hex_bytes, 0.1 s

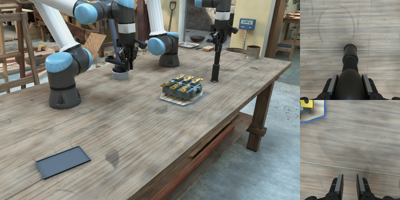R -95 341 1122, 4 100 -3, -52 0 -85, 20. L 389 315 1394, 0 100 0, -65 0 -76, 35. Camera 520, 0 42 91, 100 -1 0

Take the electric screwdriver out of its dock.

7DE815819800800800C4A800800800800800800FFF
